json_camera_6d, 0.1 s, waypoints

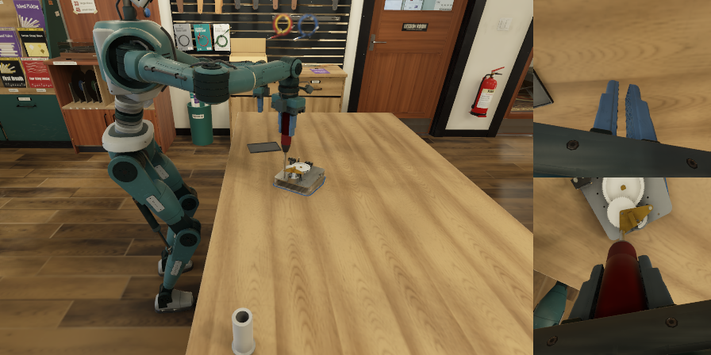R 69 -161 1048, -2 87 50, 72 36 -60, 36. L -32 -351 1572, -1 87 50, 28 -48 83, 10. Base. Camera 605, 1 -87 -50
{"right": {"position": [0.069, -0.161, 1.048], "rotation": [0.698, -0.347, 0.626, 0.716, 0.358, -0.600], "gripper": 0.036}, "left": {"position": [-0.032, -0.351, 1.572], "rotation": [-0.960, -0.149, 0.237, 0.280, -0.477, 0.833], "gripper": 0.010}, "base": [0.000, 0.000, 0.000]}

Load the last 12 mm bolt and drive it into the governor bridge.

{"right": {"position": [0.069, -0.157, 1.050], "rotation": [0.698, -0.348, 0.625, 0.716, 0.360, -0.598], "gripper": 0.000}, "left": {"position": [-0.031, -0.351, 1.572], "rotation": [-0.960, -0.149, 0.236, 0.280, -0.477, 0.833], "gripper": 0.010}, "base": [0.000, 0.000, 0.000]}
